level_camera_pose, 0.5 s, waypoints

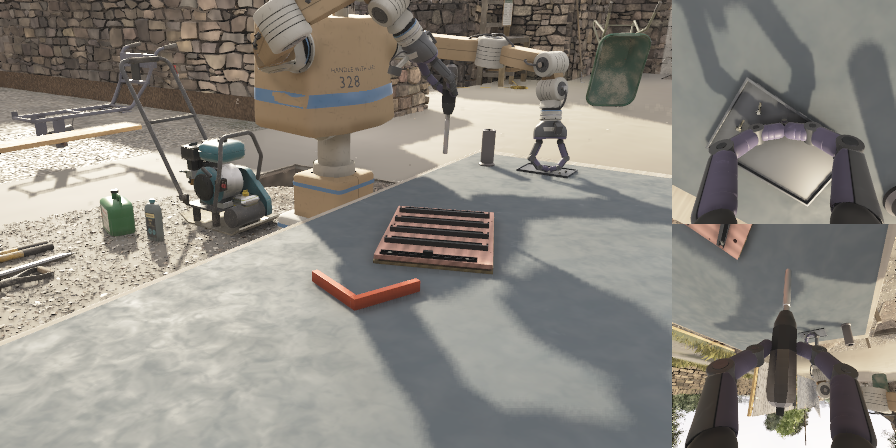R 250 161 1390, 60 77 23, -38 2 92, 22, tips 0 -20 146, 0 19 145. L 612 433 1705, 0 98 -20, -100 0 1, 0, tips 0 7 130, 0 -6 130. Base. Camera 1196, 0 33 95, 100 0 0
R563540597560577523462502592022t500500500i500500500 L653608676500598480400500501000t500500500i500500500 B500500500

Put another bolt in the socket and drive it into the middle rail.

R572529595560577523462502592007t500533483i500456471 L647597670500595470400500500000t500496498i500507496
